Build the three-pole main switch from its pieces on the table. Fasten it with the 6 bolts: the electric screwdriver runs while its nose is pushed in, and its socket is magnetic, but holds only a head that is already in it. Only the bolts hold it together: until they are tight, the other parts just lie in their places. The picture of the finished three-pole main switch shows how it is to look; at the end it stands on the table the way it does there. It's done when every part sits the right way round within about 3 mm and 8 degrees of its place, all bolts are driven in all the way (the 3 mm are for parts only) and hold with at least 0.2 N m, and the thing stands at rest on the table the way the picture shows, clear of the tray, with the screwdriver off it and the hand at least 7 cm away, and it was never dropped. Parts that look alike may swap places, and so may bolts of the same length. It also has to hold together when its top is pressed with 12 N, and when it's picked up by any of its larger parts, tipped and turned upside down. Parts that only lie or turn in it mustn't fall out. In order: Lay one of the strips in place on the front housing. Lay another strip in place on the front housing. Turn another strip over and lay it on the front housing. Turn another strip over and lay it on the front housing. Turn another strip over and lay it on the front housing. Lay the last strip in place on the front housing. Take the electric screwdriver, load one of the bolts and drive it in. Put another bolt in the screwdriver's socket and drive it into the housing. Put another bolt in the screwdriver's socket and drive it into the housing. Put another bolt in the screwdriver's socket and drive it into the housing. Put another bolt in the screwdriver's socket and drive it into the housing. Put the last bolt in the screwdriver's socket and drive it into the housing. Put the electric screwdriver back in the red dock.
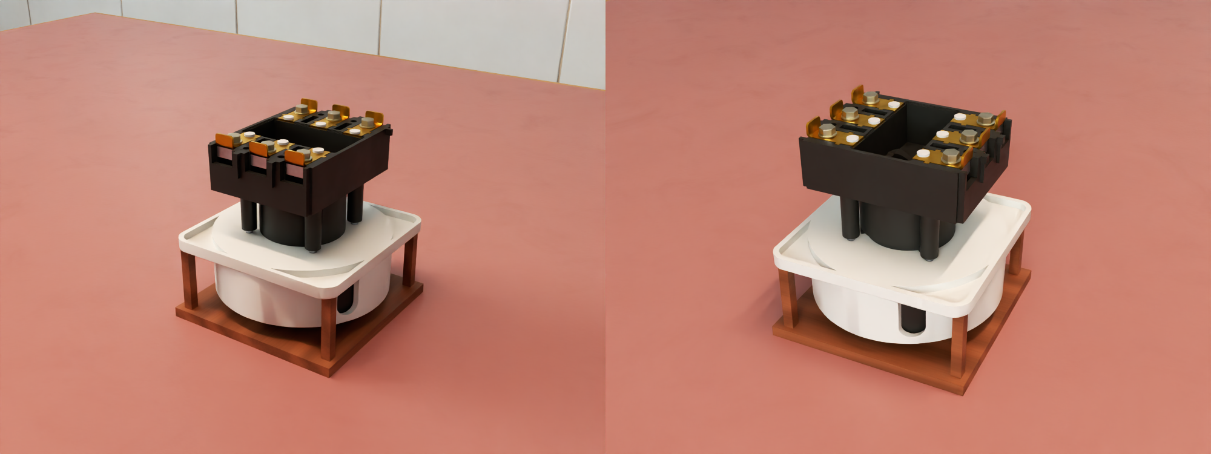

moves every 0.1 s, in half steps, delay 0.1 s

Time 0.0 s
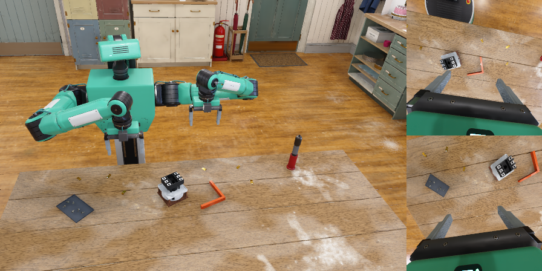C535 R436699497500600500599500516110e354683515 L513700553500600500599500516110e566686617

R497498503 L497498503
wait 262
B499503500
B497513500
R500498503 B493527500
B489542499
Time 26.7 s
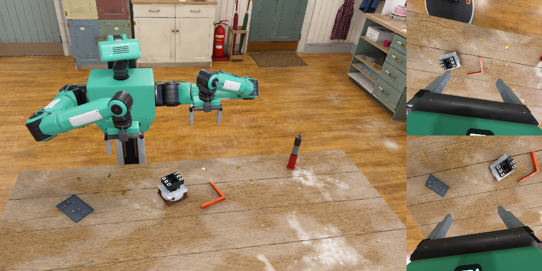C535 R437699498500600500599500516110e356683516 L514699554500600500599500516110e568686618

B487552499
B486556500
B486555500
B487550500
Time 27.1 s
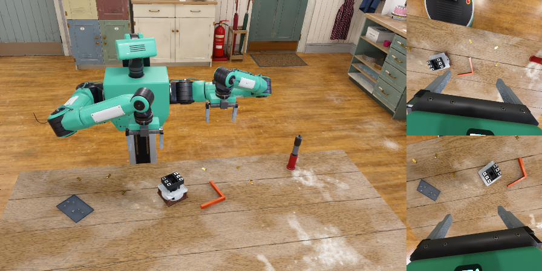C535 R458699507500600500599500516110e375683524 L534700563500600500599500516110e587686626

B490539500
B494525500
hold
hold
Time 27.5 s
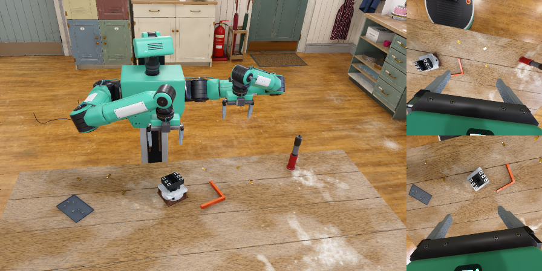C535 R474699514499600500599501516110e390683531 L551700570499600500599501516110e603685633

hold
hold
hold
hold
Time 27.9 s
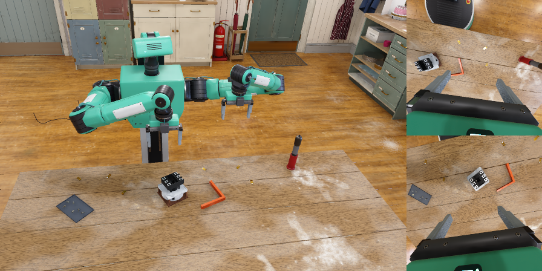C535 R473699513500600500599500516110e391683531 L549699569500600500599500516110e604686633

hold
hold
hold
hold
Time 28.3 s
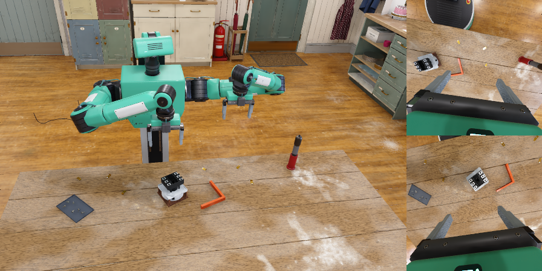C535 R473699513500600500599500516110e391683531 L550700569500600500599500516110e604686633

hold
hold
hold
hold
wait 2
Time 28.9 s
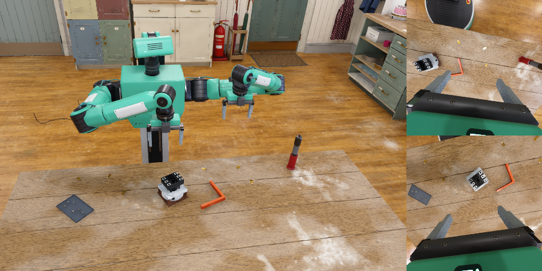C535 R473699513500600500599500516110e391683531 L550700569500600500599500516110e604686633

hold
R497496503 L497496503
R497486503 L497486503e500488497
R497472503 L496472501e500474497
R497458503e503462500 L496458501e500458497
R496450501e503452500 L497448503e499450499
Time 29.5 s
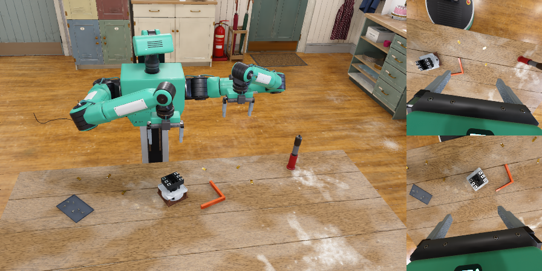C535 R473695513500600500599500516110e391680531 L550696569500600500599500516110e604683633

R497438500e503440500 L499438501e500440497
R497434503e503436500 L497434503e500434497
R497432503e503434497 L497430503e503432497
R497432503e503434494 L497432503e504432496
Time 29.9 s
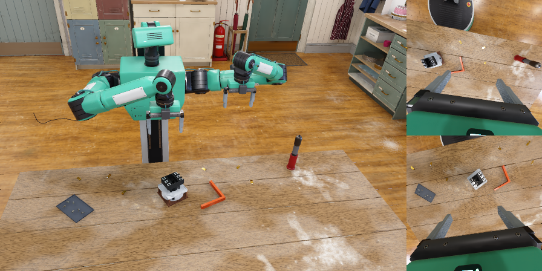C535 R473682513500600500599500516110e391668532 L550683569500600500599500516110e603671633

R499436501e501438493 L499436501e506434494
R499444501e501444490 L497444500e506440494
R497454503e500454489 L497454503e508450494
R497466503e501468487 L497466503e510464493
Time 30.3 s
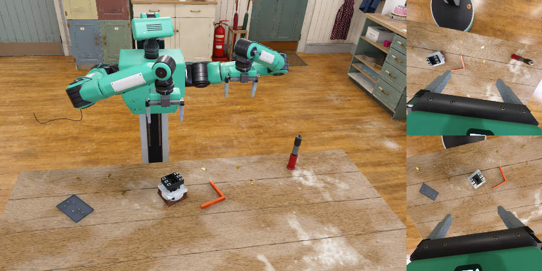C535 R473670513500600500599500516110e391655533 L550670569500600500599500516110e602658634

R496480501e500482489 L497480503e508478494
hold
hold
hold
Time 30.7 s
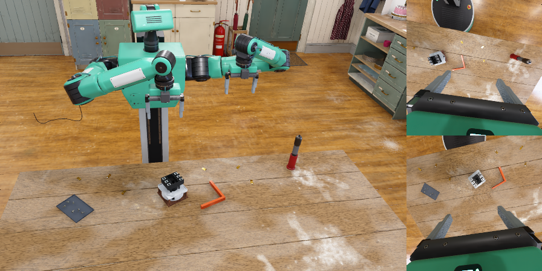C535 R473667513500600500599500516110e391650532 L550667569500600500599500516110e603653633

hold
hold
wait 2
R499498501
hold
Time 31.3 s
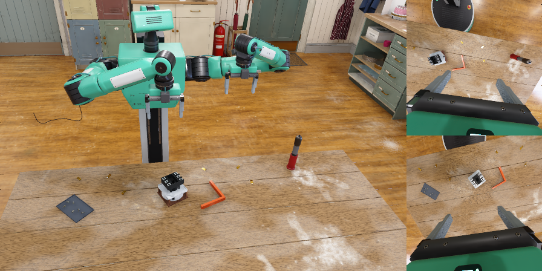C535 R473667513500600500599500516110e391651532 L550667569500600500599500516110e603653633

hold
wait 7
L499498499497500500500
L497500492494498500500
L498504484490496499500
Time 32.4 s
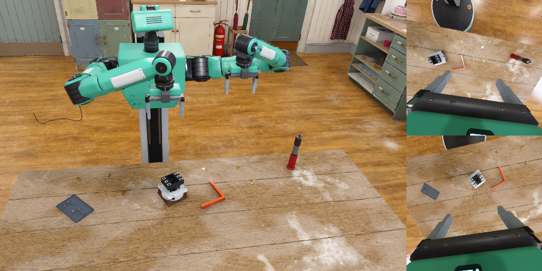C535 R473667513500600500599500516110e391651532 L550667569500600499599500516110e603653634

L498506476484494499500
L500506466480494500500
L503506458476492499500
L505504449469492497500
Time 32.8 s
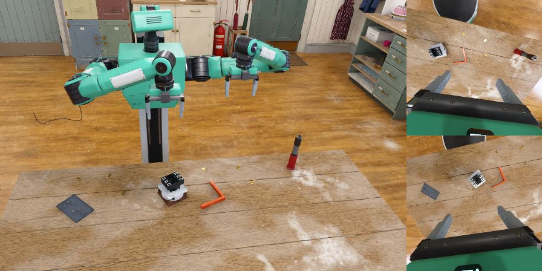C535 R473667513500600500599500516110e391651532 L550668564500599489598502520110e604654634

L505502441463492497500
L508496435459494496500e503508511
L510488431455494495500
L511480426449496495500
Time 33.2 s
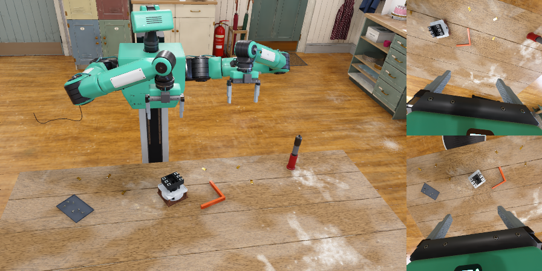C535 R474667513500600500599500516110e391651532 L552669551503594465597506524110e604656635

L511472424445500493500
L509460425441502489500e506514517
L505446429438506486500
L500434438436510485500
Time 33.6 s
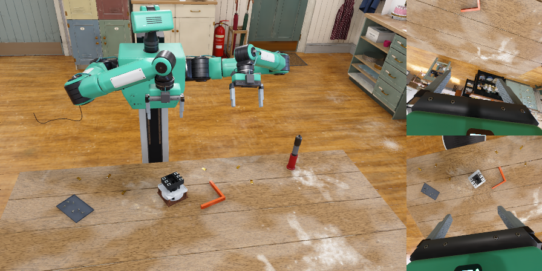C535 R474667513500600500599500516110e391651532 L555664535508574433597509522110e605659638

L490428448433516482500
L480418461432522478500
L466414478433526473500e504516524
L449414495435530469500
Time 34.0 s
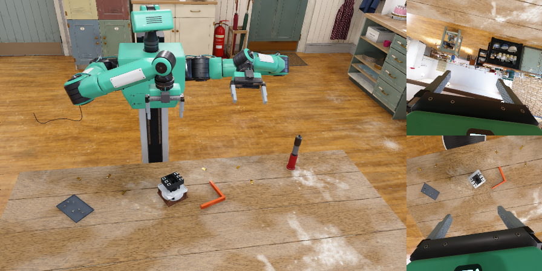C535 R473667513500600500599500516110e391651532 L554650523506535406600504508110e606663642

L434420513436536465500
L417434530439540459500
L403450547443544455500
L390470563449548449500
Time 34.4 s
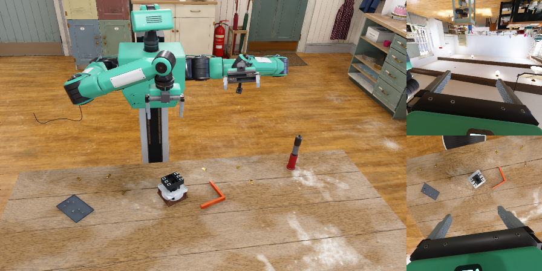C535 R473667513500600500599500516110e391650532 L541634524485491402597478487110e607667646

L379498574453550442500
L368526580457554435500
L359560583461556425500
L359590586464558420500e500490477
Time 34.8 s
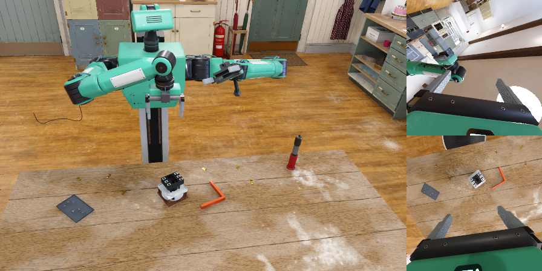C535 R473667513500600500599500516110e391650532 L517633538444475421571435471110e607670650

L369616590466562415500
L389642590467562414500
L417652590468562415500
L448658587471560418500
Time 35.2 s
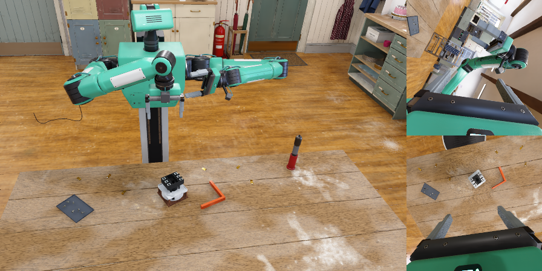C535 R473667513500600500599500516110e391650532 L491657556410504456508404475110e607668644

L476658581474558421500e495502453
L503650571477554424500
L524638558478552428500
L541624546480548432500e493502456
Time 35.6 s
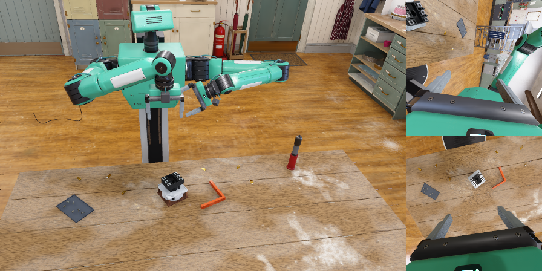C535 R473667513500600500599500516110e391651532 L486690573414551489449414504110e606668635

Re503500500 L553610535483544435500
L560594525484540439500
L562580517487536442500
L562560508487532448500
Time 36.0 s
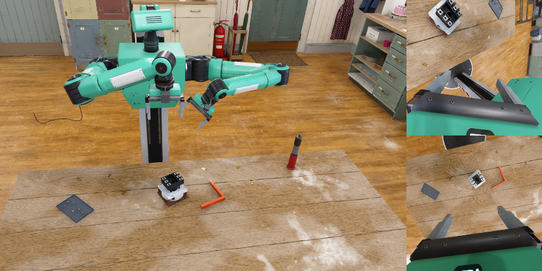C535 R473667513500600500599500516110e391651532 L496715580445584504422448535110e605670628

L558550504490528453500
L554538500490524459500
L548528497491520463500e494506477
L541518496491516469500
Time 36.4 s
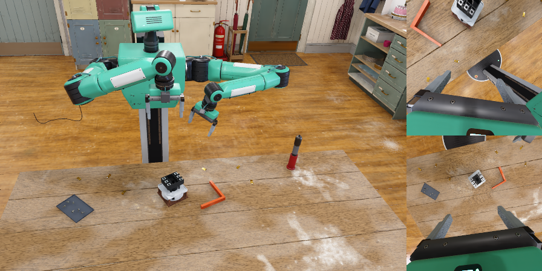C535 R473667513500600500599500516110e391650532 L510726581478597505420479556110e603669622

L533512496494512475500
L524506496496508482500
L516506498497506486500e499508487
L508502500499504490500
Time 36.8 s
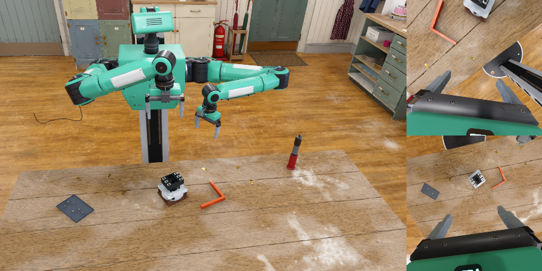C535 R474666513500600500599500516110e391651532 L517729579496600501423496564110e602670619

hold
L499500501
hold
hold
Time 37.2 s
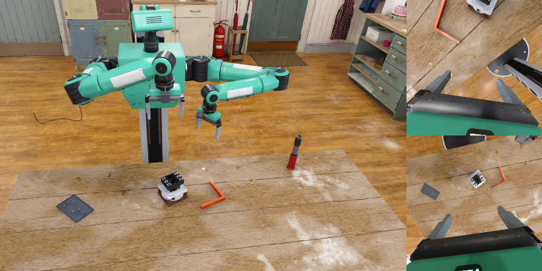C535 R473667513500600500599500516110e391650532 L519730579501600501424500565110e602671618

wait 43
L499500501500500500460
R494488503e499486504 L499508501500500500460
R493476504500502500460e493466510 L497522503500500500460
R475478511500514500460e470456513 L500544503500500500460
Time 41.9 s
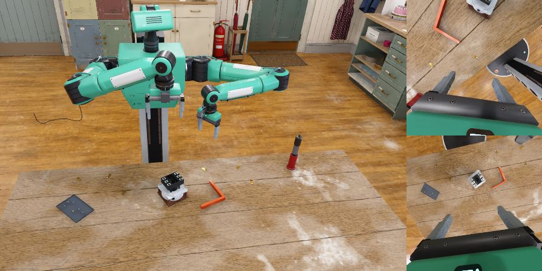C535 R473666513500600500599500516110e391649532 L519731579500600501424500565079e602671618

R453492519500526500460e442456513 L501566501500500500460
R439522524500534500460e419462513 L501584501499500499470
R435550526500536500462e415484509 L499594504
R435566526501538499500 L500602506
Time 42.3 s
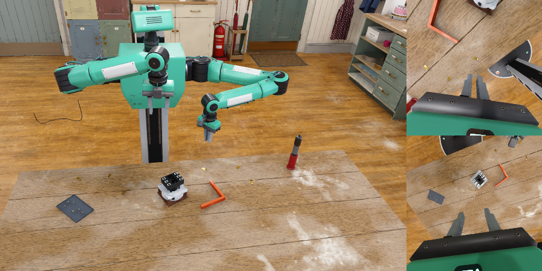C535 R466665516499600500600501500038e379640535 L520744579501600501424500565010e602676617

R437568527501538499500 L503602506499500501500
R435566526500536500500 L504596504
R432566526500536500500 L504590504
R431566524500538500500 L503578503e491530486
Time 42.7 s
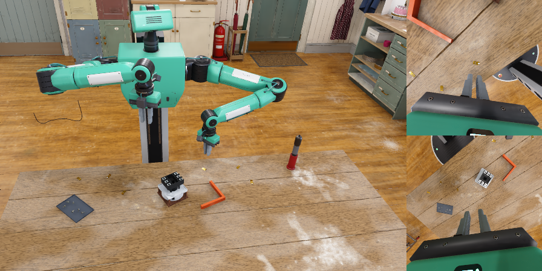C535 R453680521500600500596500473020e363644536 L520766580500600500424500565010e601686617

R431564524500538500500e429526515 L500564503
R431564524500538500500 L499544501
R432564526500538500500 L500528503
R432568526501536501500 L501516501
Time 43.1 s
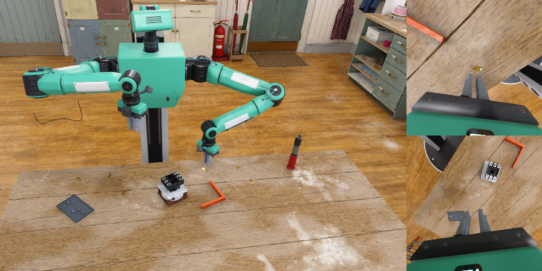C535 R438694526500600499585500447020e347650539 L521780580500600500424500565010e600691614

R434566524503536500500
R435566523500538500500
R434568524500538500500
R436566524500538500500e439530536
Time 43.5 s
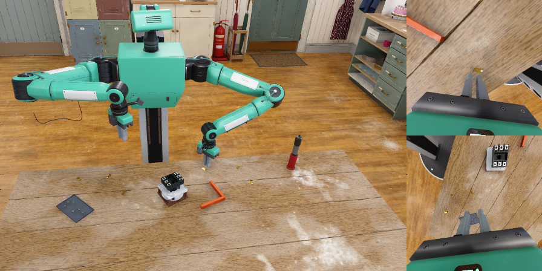C535 R425709531500600500567500426020e333658544 L521782580500600500424500565010e600692614

R436564524500538500500
R435564526500538500500
R435564526500536500500
R434566527500536500500
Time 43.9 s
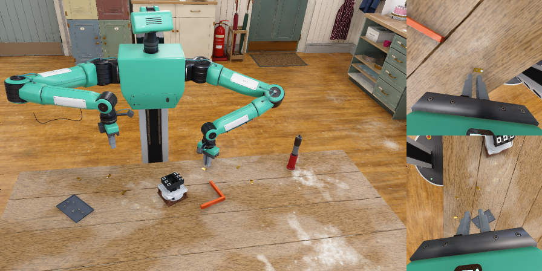C535 R411723536500600500544500410020e320665552 L521782580500600500424500565010e600693615

R434566527500538500500
R434568527500538500500e448528553
R437568527500536500500 Le499496499
R437568527500536500500
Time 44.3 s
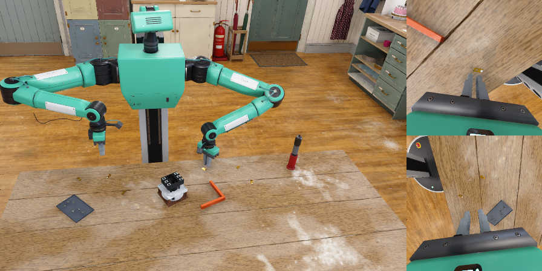C535 R397737541500600500518500402020e308672563 L521782580500600500424500565010e600692614

R436570524500538500500
R438564523499538501500
R438566526499536501500
R436564524500536500500
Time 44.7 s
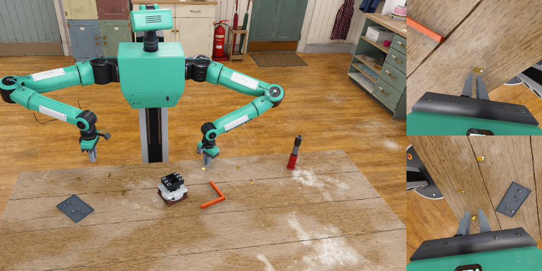C535 R384752546500600500490500400020e298678576 L521782580500600500424500565010e600692615

R435564526500538500500
R436562524500538500500
R435564526500538500500
R439560524500534500500
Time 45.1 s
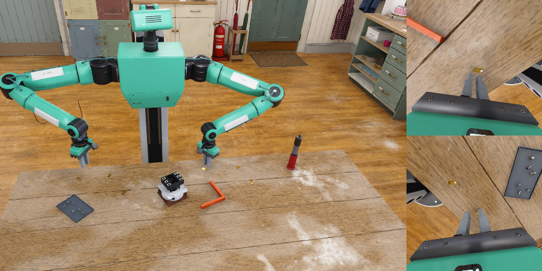C535 R370766551500600500464500407020e291681590 L521782580500600500424500565010e600692615

R445554522499532501500
R453546519499528501500
R460538517500524500500
R469528514500518500500
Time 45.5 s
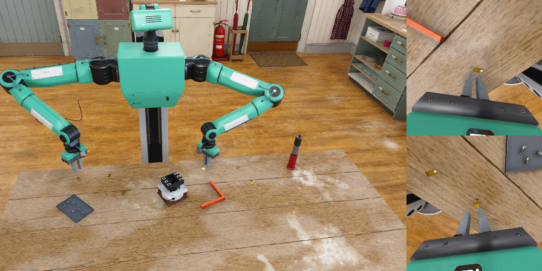C535 R359778556500600500443500418020e288681599 L521782580500600500424500565010e600692615

R480518509500512500500
R489508506500506500500
hold
hold
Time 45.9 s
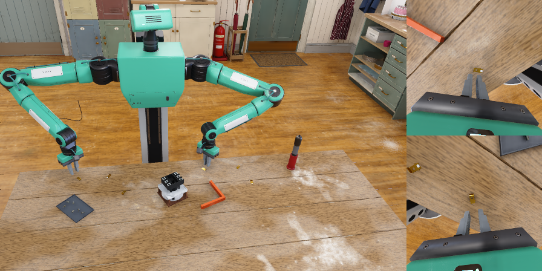C535 R354783558500600501435500424020e287681602 L521782580500600500424500565010e600692614

hold
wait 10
L500502500
L497512494
L496520490
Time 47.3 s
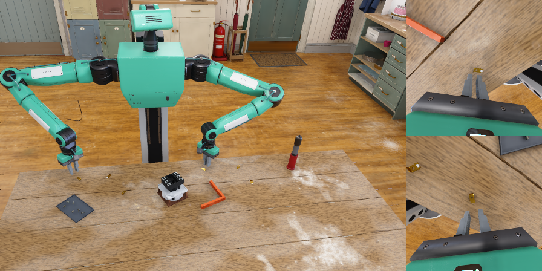C535 R354783558500600501435500424020e287681602 L521782580500600500424500565010e600692614

R500500500 L494522492
L497520494
L499516496
L499512499
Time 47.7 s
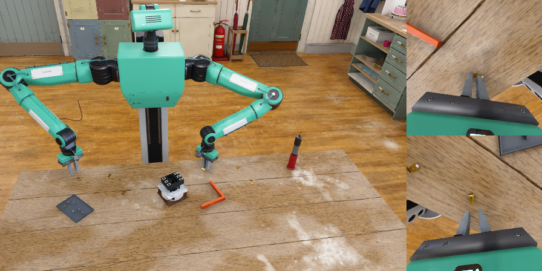C535 R354783557500600501435500424020e287681602 L520787578500600500424500565010e598695612

hold
hold
hold
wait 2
L500500500500500500490
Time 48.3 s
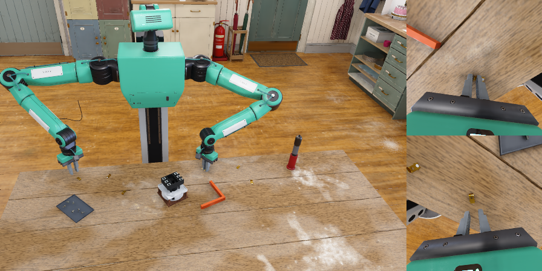C535 R354783557500600501435500424020e287681602 L520789578500600500424500565010e598696611

hold
hold
hold
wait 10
L500492500
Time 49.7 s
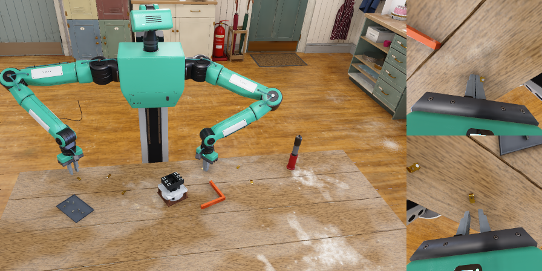C535 R354783557500600501435500424020e287681602 L520789577500600500424500565000e597696611

L499478499
L494460492500494500500
L489444483500482500500
L479438468500470500500e493480470
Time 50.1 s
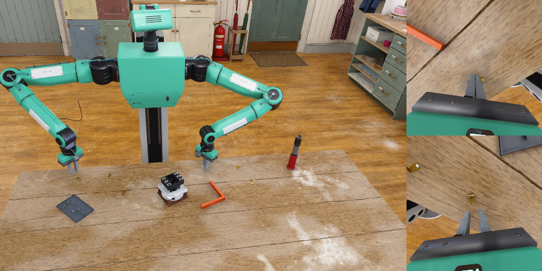C535 R354783557500600501435500424020e287681602 L519783576500600500422500563000e598694611

L470442451500460500500
L464448439500452500500
L461454437499446501500
L461458439499446501500
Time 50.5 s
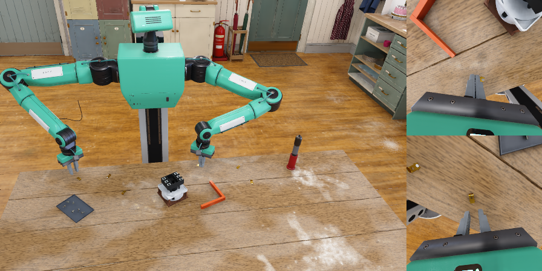C535 R354783557500600501435500424020e287681602 L512771565500600500407500536000e595691603

L461458439499446501500e466492444
L461460439500446500500
L459460439499446501500
L459462442499448501500
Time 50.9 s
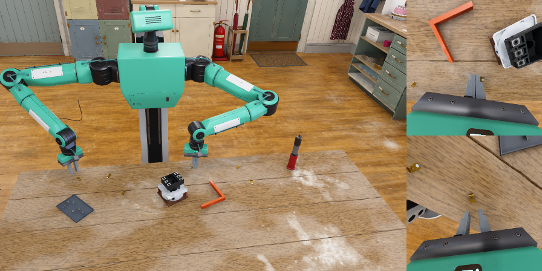C535 R354783557500600501435500424020e287681602 L504763552500600500400500496000e588690591

L462466445499450501500
L466476449500454503500
L471486455500460503500
L476496462500466500500
